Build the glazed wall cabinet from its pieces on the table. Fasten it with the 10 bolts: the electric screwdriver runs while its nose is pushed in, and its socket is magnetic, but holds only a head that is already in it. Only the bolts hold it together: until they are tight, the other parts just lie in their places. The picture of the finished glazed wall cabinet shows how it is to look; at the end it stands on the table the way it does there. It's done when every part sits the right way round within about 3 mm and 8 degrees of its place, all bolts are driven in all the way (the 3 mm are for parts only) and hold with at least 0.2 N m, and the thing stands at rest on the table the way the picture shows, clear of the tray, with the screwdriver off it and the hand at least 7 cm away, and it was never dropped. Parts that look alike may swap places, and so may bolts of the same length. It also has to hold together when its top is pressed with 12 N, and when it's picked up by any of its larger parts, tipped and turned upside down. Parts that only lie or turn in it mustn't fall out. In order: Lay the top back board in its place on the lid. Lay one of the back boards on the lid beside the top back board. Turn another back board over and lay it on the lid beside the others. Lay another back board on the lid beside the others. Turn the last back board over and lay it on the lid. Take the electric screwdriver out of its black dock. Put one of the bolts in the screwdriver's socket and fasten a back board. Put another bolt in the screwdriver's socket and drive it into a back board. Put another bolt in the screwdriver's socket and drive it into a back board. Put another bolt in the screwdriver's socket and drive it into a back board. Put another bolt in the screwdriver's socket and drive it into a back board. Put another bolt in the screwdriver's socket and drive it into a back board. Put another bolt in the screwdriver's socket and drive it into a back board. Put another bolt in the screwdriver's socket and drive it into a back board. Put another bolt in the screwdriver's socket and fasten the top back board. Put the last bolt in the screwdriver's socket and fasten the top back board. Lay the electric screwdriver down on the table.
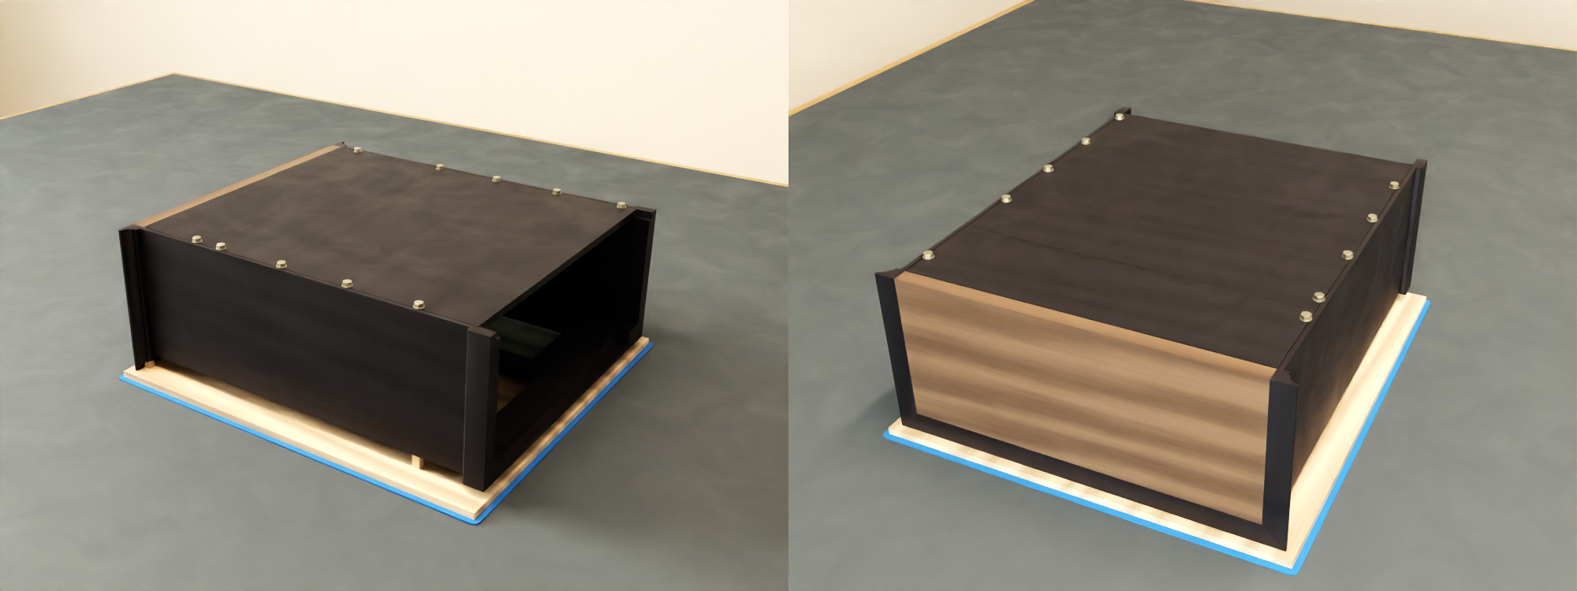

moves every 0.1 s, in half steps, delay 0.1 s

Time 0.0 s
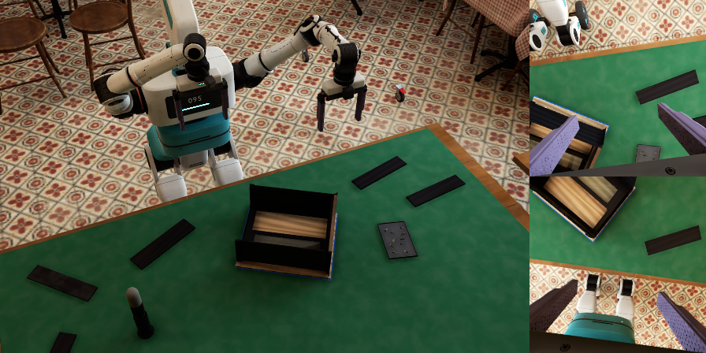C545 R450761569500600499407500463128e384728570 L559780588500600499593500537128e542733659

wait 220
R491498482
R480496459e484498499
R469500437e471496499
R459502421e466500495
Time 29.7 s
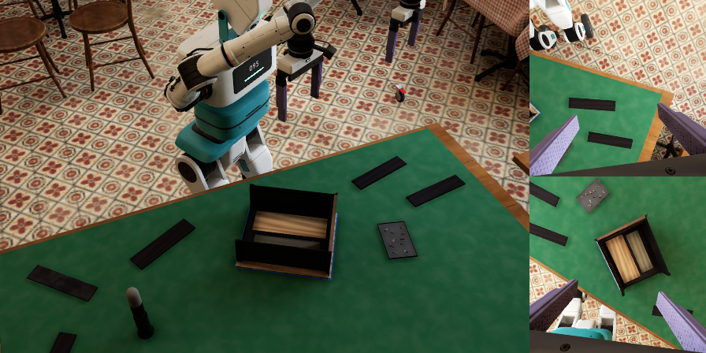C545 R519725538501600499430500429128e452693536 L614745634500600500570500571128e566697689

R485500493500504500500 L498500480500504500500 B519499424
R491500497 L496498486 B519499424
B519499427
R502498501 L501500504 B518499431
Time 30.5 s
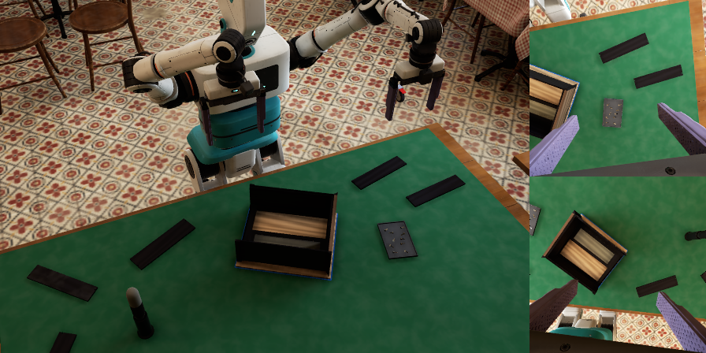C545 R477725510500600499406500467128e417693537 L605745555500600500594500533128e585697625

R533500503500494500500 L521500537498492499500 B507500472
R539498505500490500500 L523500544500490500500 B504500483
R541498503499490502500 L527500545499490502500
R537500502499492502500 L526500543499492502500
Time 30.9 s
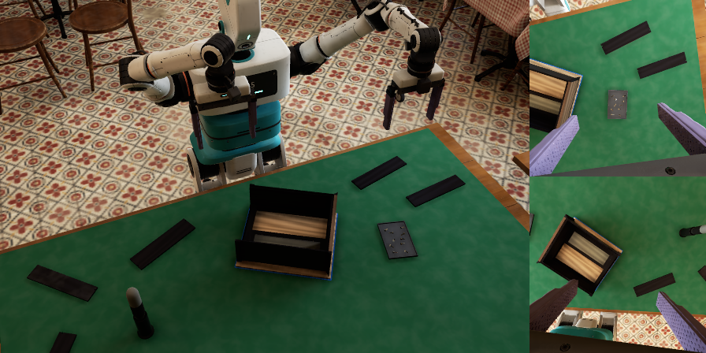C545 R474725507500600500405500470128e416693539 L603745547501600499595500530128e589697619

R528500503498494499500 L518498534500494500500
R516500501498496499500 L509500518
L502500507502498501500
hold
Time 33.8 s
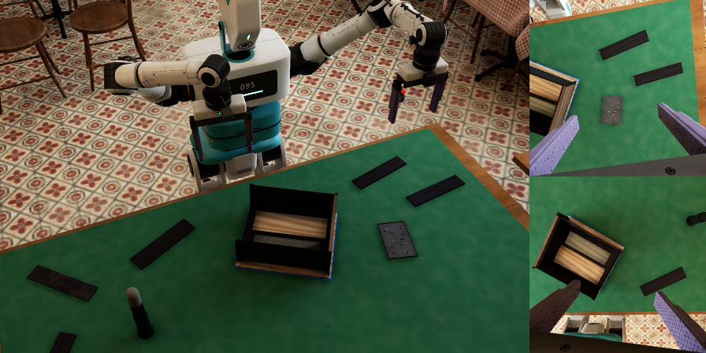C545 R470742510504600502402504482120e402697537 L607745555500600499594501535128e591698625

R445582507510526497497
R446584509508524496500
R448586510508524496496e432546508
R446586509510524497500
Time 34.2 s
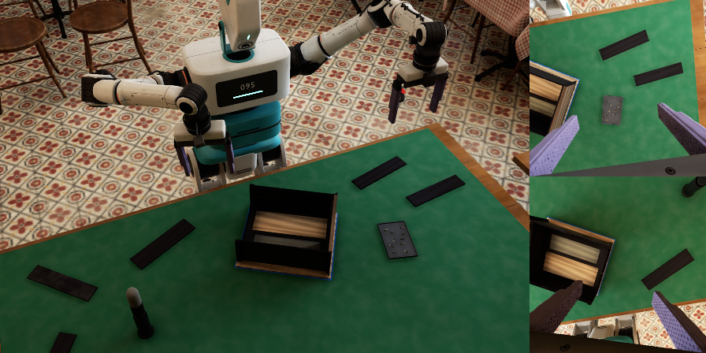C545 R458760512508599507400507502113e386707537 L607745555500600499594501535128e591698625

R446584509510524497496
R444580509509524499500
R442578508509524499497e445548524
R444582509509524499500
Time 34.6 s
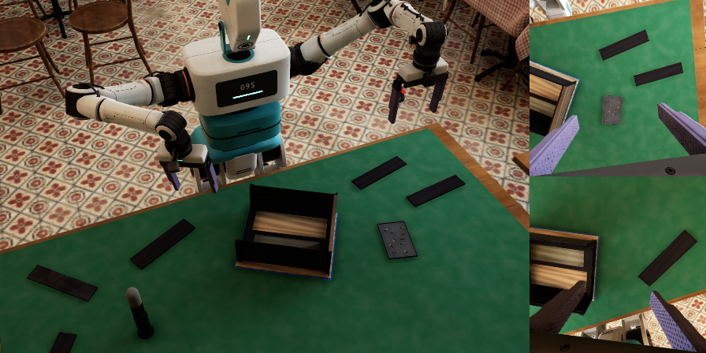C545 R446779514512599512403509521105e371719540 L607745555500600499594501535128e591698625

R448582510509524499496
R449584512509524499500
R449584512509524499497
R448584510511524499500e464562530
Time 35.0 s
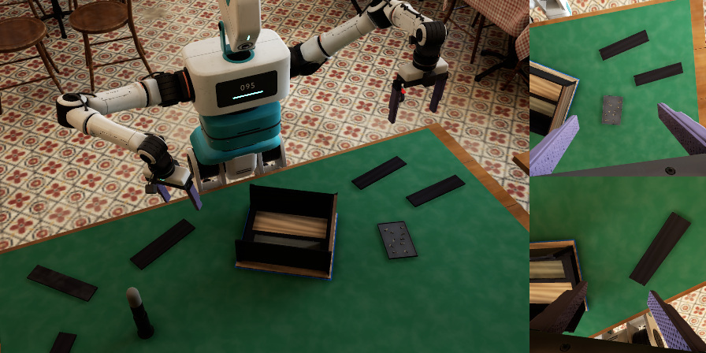C545 R434798516516597517409508540098e360731547 L607745555500600499594501535128e591698625

R448582510511522499496
R446582509510522501500
R447580512510524501497
R451580513510522501500
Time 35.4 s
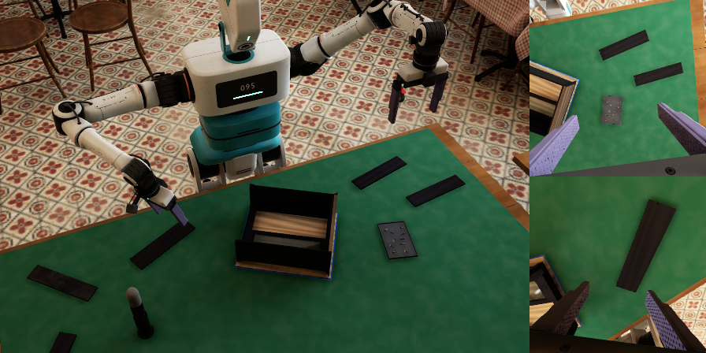C545 R422817519520596522417505556091e353743554 L607745555500600499594500535128e591699625

R459576514508518501500
R477564511504512501500
R494554511502506501500
R506548508
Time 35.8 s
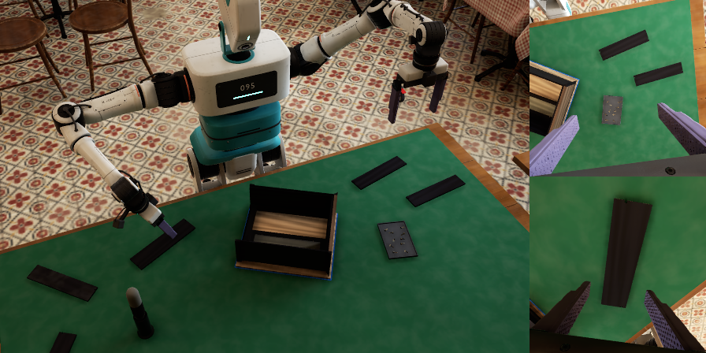C545 R413833522523594525426501567088e350747558 L607745555500600499594500535128e591699625

R508538507500500500503
R505518504
hold
hold
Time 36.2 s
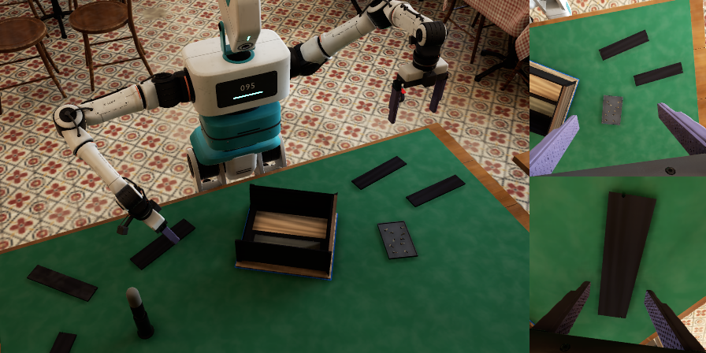C545 R415841523523594525426500568088e352747556 L607745555500600499594500535128e591699625

R500500500500500500503
R500500500500500500503
R500500500500500500503
R500500500500500500496
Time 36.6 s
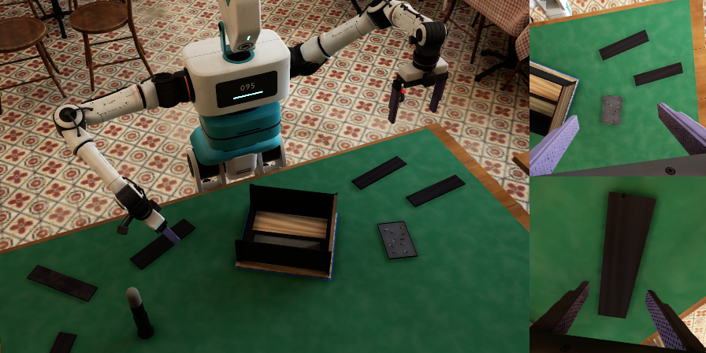C545 R415841523523594525426500568091e352747556 L607745555500600499594500535128e591699625

hold
hold
R500500500500500500506
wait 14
R505510504
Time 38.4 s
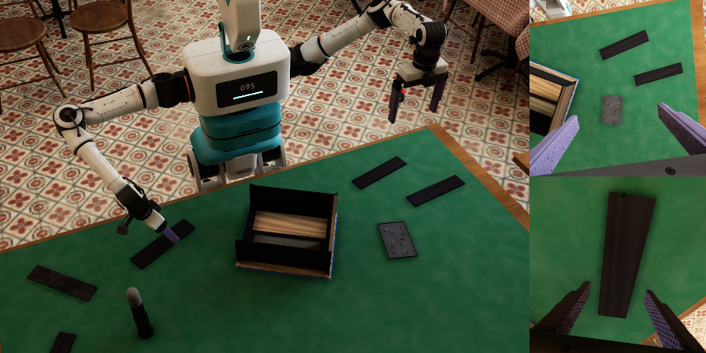C545 R415841523523594525426500568087e352747556 L607745555500600499594500535128e591699625

R510522508499500502494
R512528508e506508489
R512526508500500500488
R506522506
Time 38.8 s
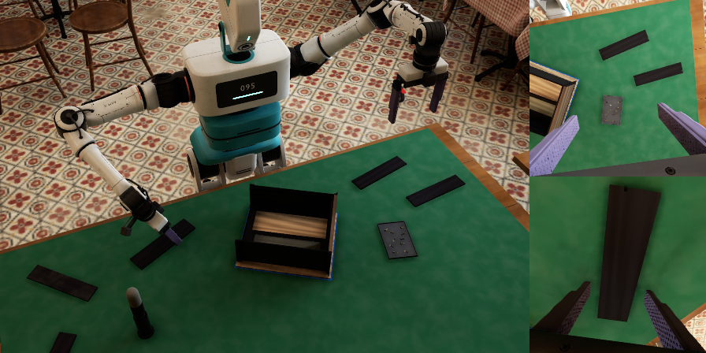C545 R416845525522594525426500568087e353748554 L607745555500600500594500535128e591699625

R503514503
R501508503
R500504500500500500460
R500504500500500500460
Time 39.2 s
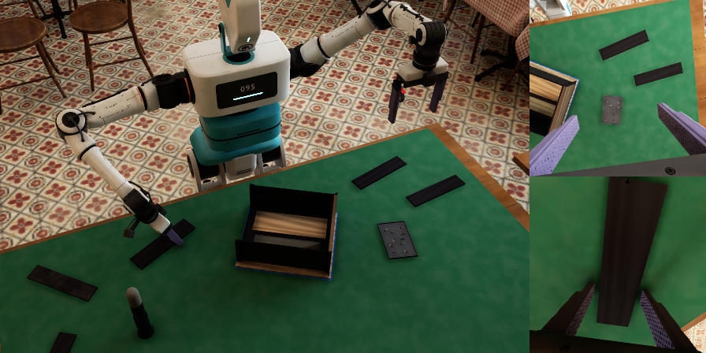C545 R417848526523594525426500568075e354749553 L607745555500600499594500535128e591699625

R499504502500500500490
R499504502500500500490
R499504502500500500490
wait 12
R499500502
R501474503
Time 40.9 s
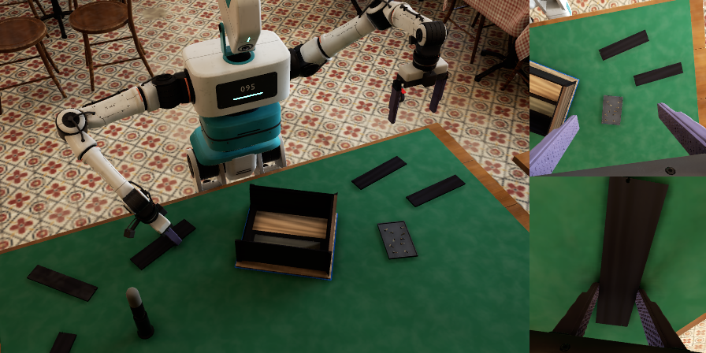C545 R418848525523594525426500568060e354749553 L607745555500600499594500535128e591699625

R505444504
R520422505500496500500e490502516
R535410503502490501500
R546408501502488501500
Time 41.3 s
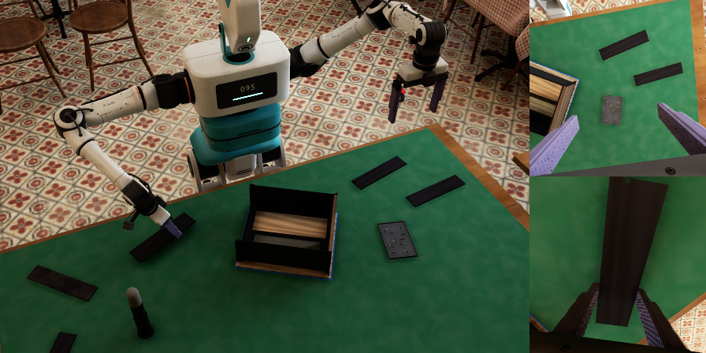C545 R419838526523594524426501567060e351749556 L607745555500600499594500535128e590700625

R555410500503486499500
R563416502503486499500
R571426503503486499500
R582444502503486499500
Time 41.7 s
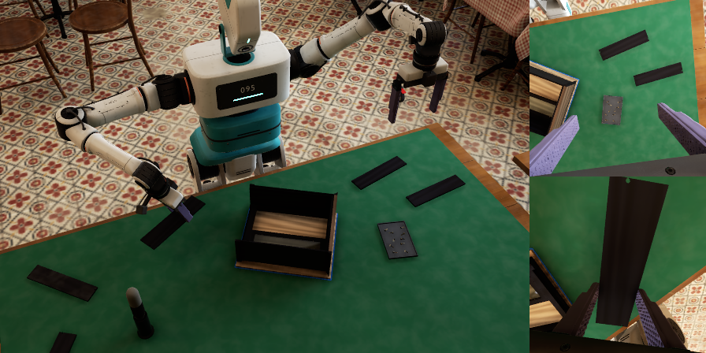C545 R431818526520594527419500559060e356744549 L607745555500600499594500535128e590700625

R590462501501486498500
R599480502501486498500
R603492501501486498500
R604500504501488498500
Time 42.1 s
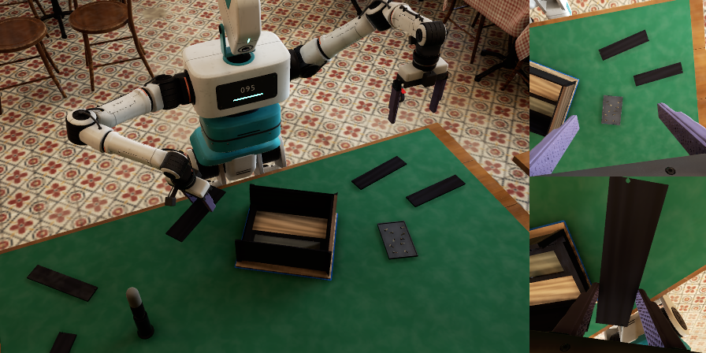C545 R451809527516594531413499550060e371736535 L607745555500600500594500535128e590700625

R602504503501488498500
R601504501499488497500
R602504499499488497500
R604502497501488498500
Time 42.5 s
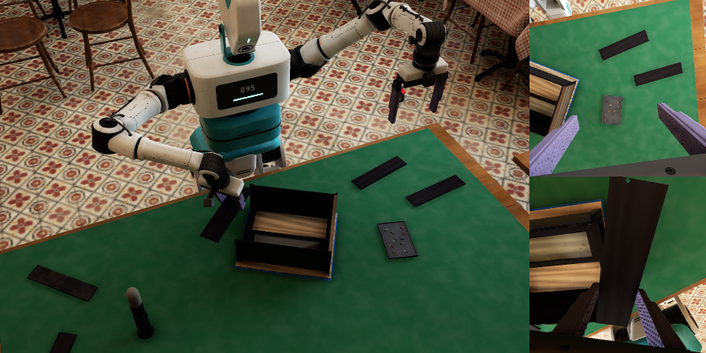C545 R474809527513594533409499540060e393734523 L607745555500600500594500535128e590700625

R606500500501488498500
R606498500499488497500
R604496499499488497500e609502497
R606498500498488499500
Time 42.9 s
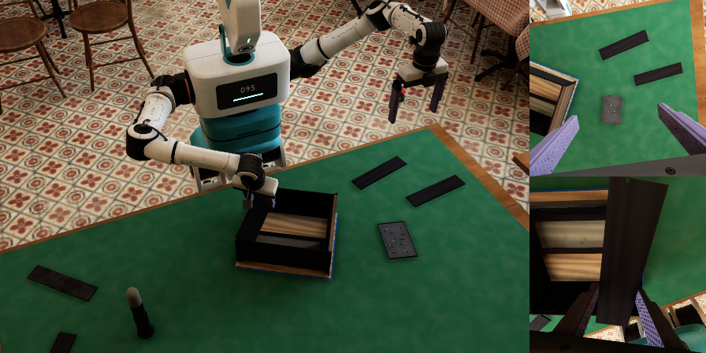C545 R497809528510593535405499531060e418736518 L607745555500600500594500535128e590700625

R608500501498488499500
R604500499499488497500
R597498495499490497500
R580504495499492497500
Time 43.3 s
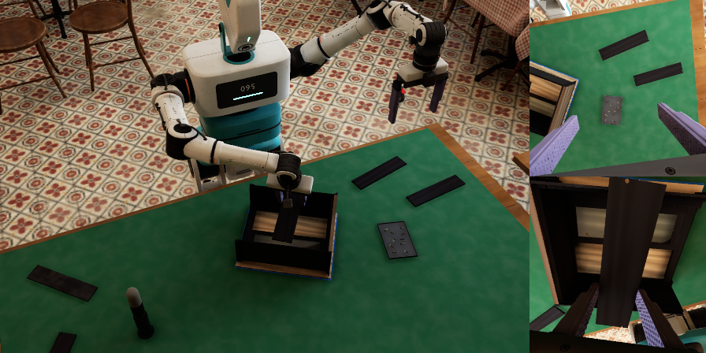C545 R521808528507593536402499522060e444738522 L607745555500600500594500535128e591699625

R559514499499492497500
R534528499
R513536498
R503526497
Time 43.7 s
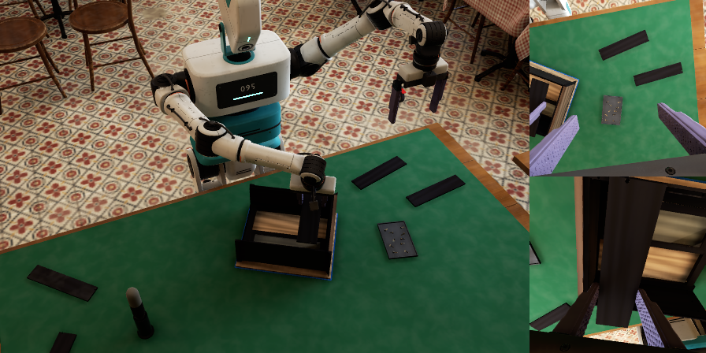C545 R535811529505593537401499516060e461743529 L607745555500600499594500535128e591699625

hold
hold
hold
hold
hold
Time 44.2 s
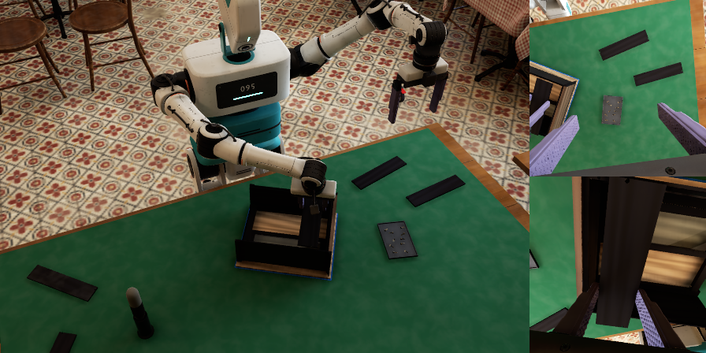C545 R535815528506593536401500516060e461745529 L607745555500600500594500535128e591699625

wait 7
R507508504
R515516507
R513516505
R507510498
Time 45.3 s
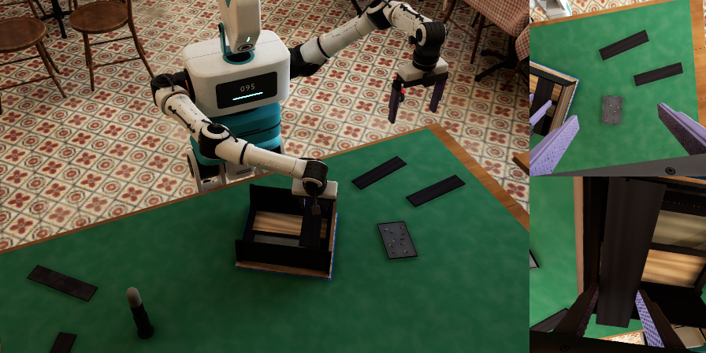C545 R537817529506593536401500516060e463746531 L607745555500600499594500535128e591699625

R501508496
R499506496
R500506494
R499506491
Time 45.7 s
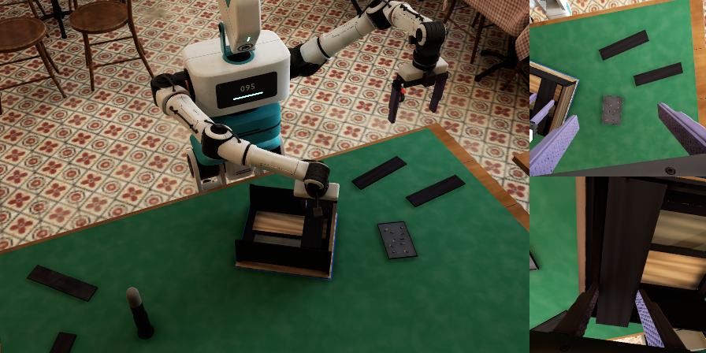C545 R537818529506593536401500516060e464748531 L607745555500600499594500535128e591699625

R498504489
R499502491
R500502494497500501500
R500504494496500501500
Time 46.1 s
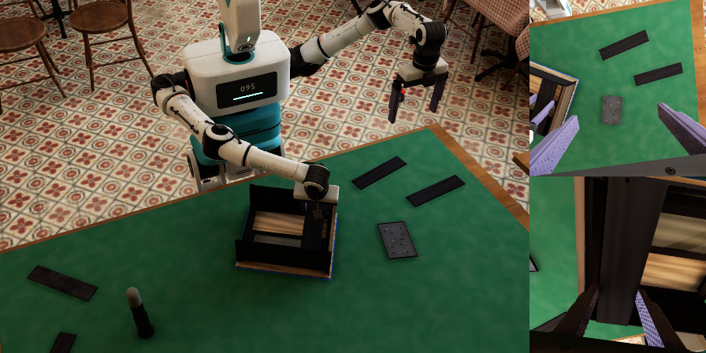C545 R537819528506593537401500516060e465749532 L607745555500600499594500535128e591699625

R500504494494500500500
R500506494494500500500
R501506496
R503506499496500501500
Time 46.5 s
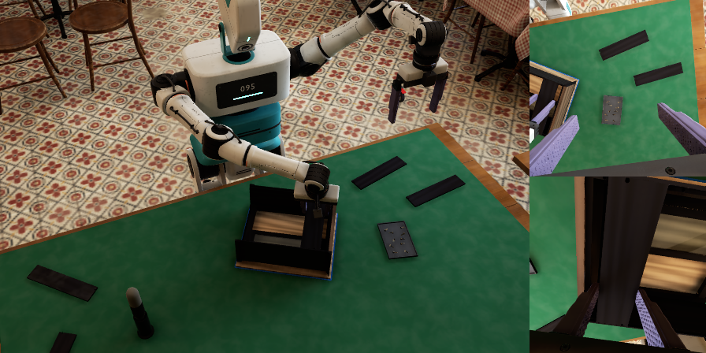C545 R537820528505594534401500516060e465748532 L607745555500600499594500535128e591699625

hold
hold
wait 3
R500506500498500499514
R500506500498500499507
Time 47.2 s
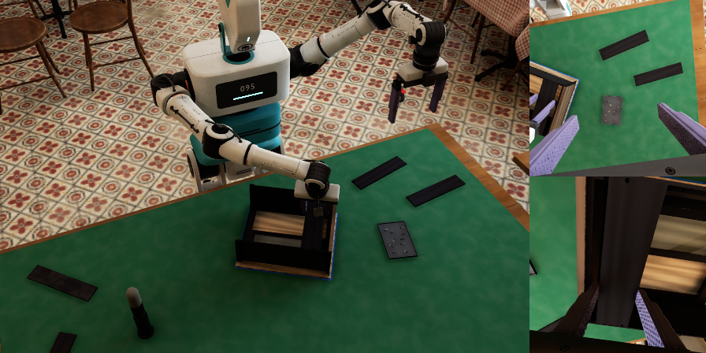C545 R537820528505594533401499516060e465748532 L607745555500600499594500535128e591699625

hold
hold
hold
hold
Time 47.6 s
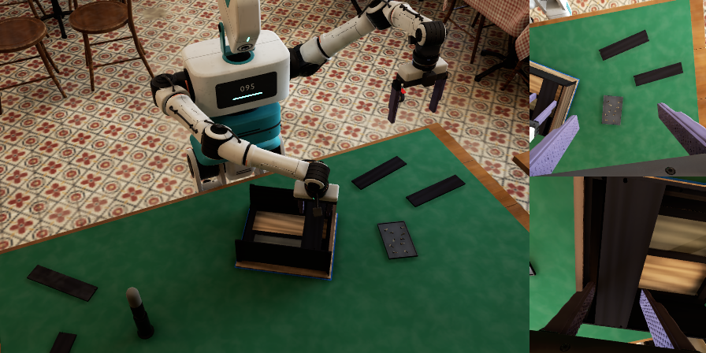C545 R537821528505595532401500516072e464748531 L607745555500600499594500535128e591699625

R502498501
R500484500
R499472502502500501500
R494474500
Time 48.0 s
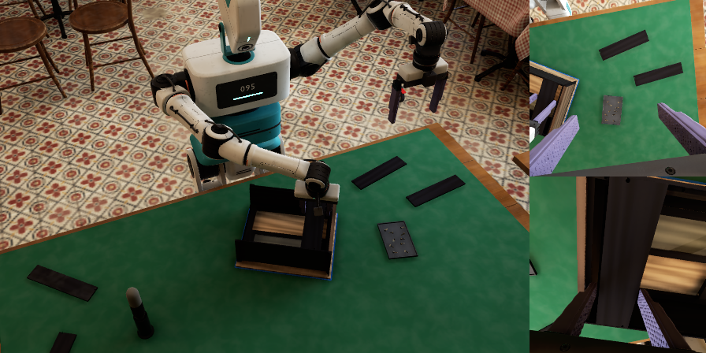C545 R538819528505595532401500516067e464747532 L607745555500600499594500535128e591699625

R482482498
R449490493e440476465
R418498491
R406502489
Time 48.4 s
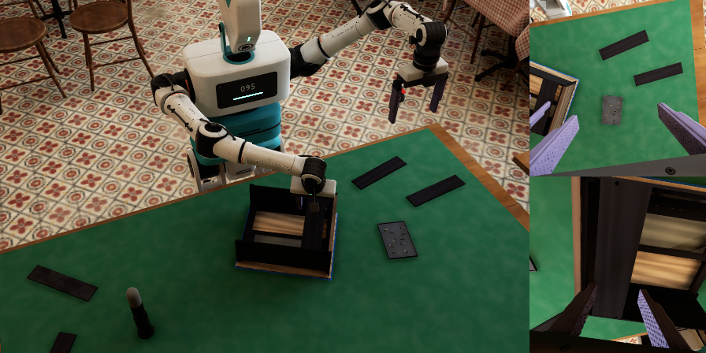C545 R532815527505594533401499516067e458743528 L607745555500600499594501535128e591699625

R416506493
R450516498
R485526501
R506528500
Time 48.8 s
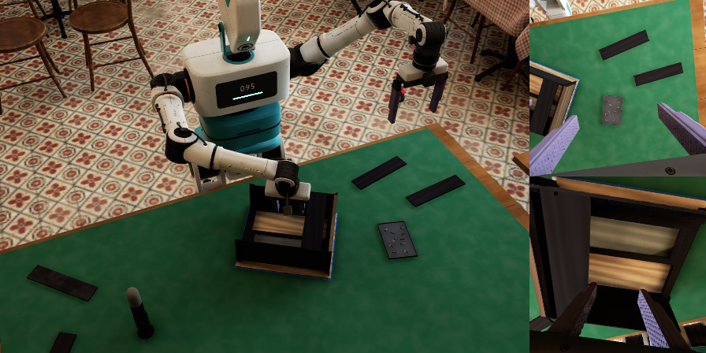C545 R516817526505594533401500516067e440741520 L607745555500600499594500535128e591699625

R515524499500500500500
R525516496
R534508494
R531502496
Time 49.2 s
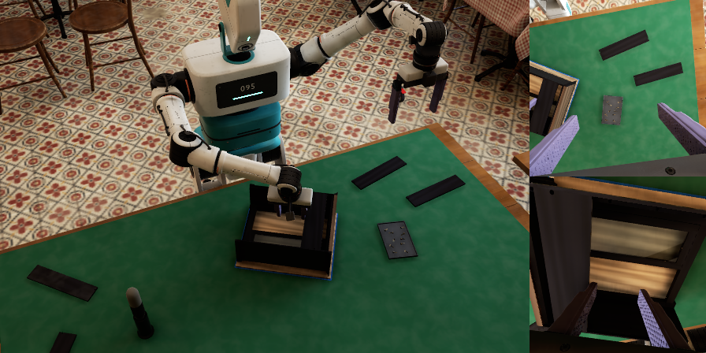C545 R519822525505594533401500516067e444745521 L607745555500600500594500535128e591699625

R522500497
R512500496
R507500498
R504500499
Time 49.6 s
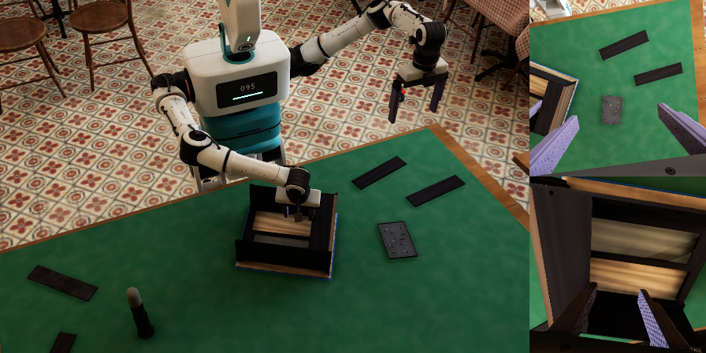C545 R524822525505594533401499516067e450746523 L607745555500600499594500535128e591699625

hold
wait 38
R500498500
R493496502
R487488502
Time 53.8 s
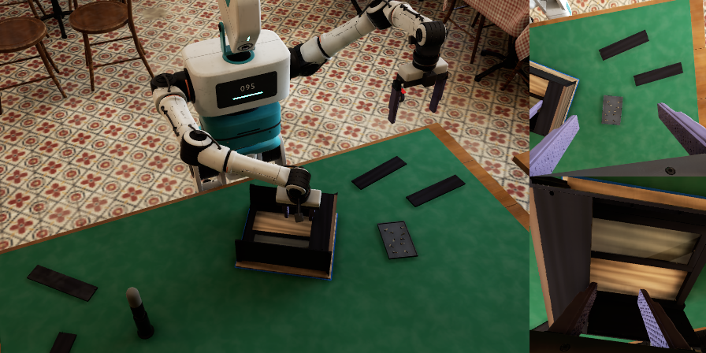C545 R524822525505594533401499516067e450746523 L607745555500600499594500535128e591699625

R491468501
R496446501
R487430494e487456500
R473424487
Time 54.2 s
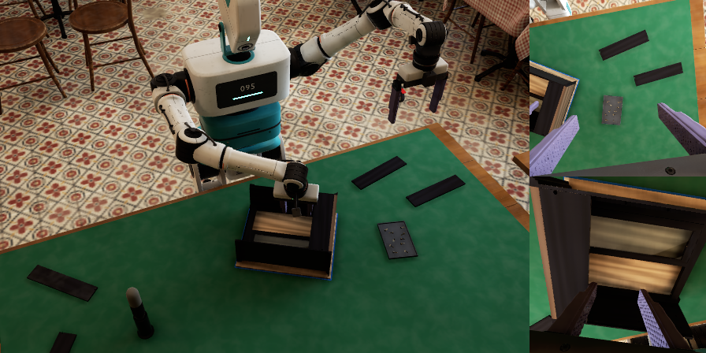C545 R522815525505594533401500516067e447742522 L607745555500600499594500535128e591699625

R455430483
R438442479
R427452477
R424458474
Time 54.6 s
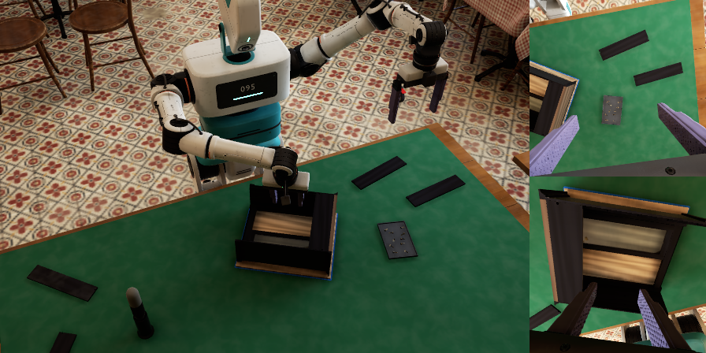C545 R512800521505594532401500516067e437733521 L607745555500600499594500535128e591699625

R423460472
R427464473
R441472480
R460480486e472486503
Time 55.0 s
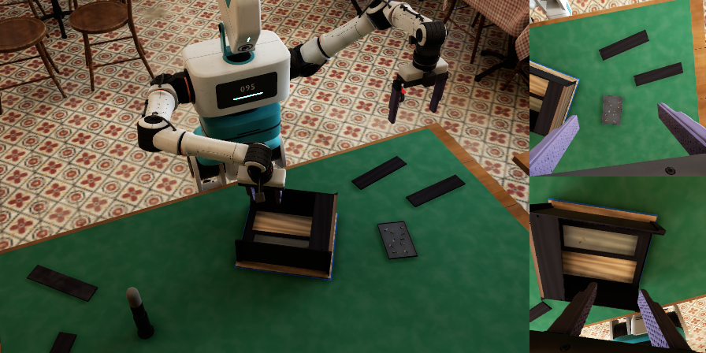C545 R496791515506594533401500516067e422729520 L607745555500600499594501535128e591699625

R481490494
R494498498
hold
R500502500
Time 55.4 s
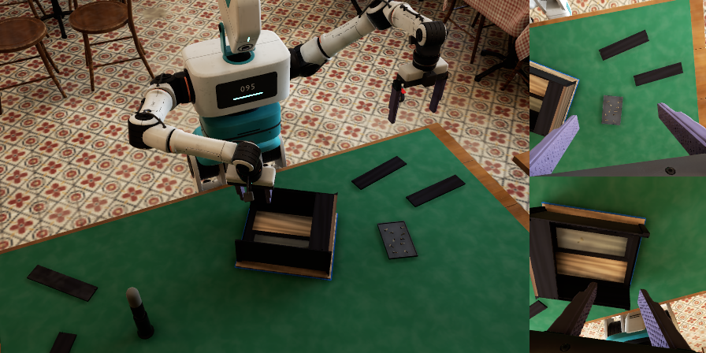C545 R490788513505594533401500516067e418727520 L607745555500600499594500535128e591699625

hold
B495500500
B484500501
R501498503 L500498506 B471500502
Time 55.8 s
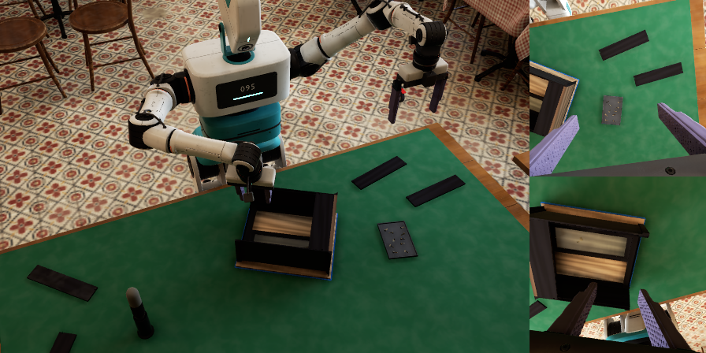C545 R490789514505594533401500516067e418727521 L607745555500600500594500535128e590699626

R502496507 L501496511 B458500503
R503498505 B448500504
R503498503500498500500 L501500504500498500500 B443500504
L501500504 B441500504
